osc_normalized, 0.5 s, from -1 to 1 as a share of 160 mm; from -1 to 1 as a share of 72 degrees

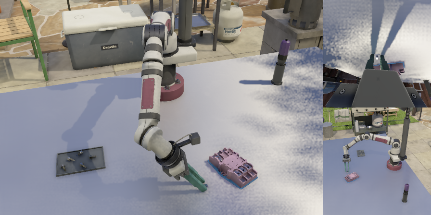R 522 -34 15, 10 58 -81, -98 17 0, 17. Camera 1089 -298 744, -78 21 -59, 27 96 -1

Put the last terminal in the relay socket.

[-0.007, 0.001, 0.038, 0.000, 0.000, 0.000, 0.68]
